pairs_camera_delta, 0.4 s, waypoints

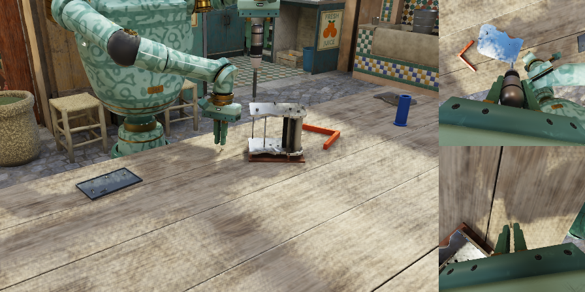R 2 -17 1271, -4 93 36, -89 -20 41, 9. L 107 -295 1172, -1 91 41, -100 3 -9, 35. Base. Camera 553, 0 -91 -42

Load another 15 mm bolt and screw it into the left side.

R: position x=+0 y=+13 z=-1 rotation rx=-0.7 ry=+4.0 rz=+1.9 grip=+1 | L: position x=+0 y=-1 z=+0 rotation rx=+0.1 ry=+0.4 rz=+0.5 grip=-35 | base forward=+0 left=-1 turn_left=+0.0
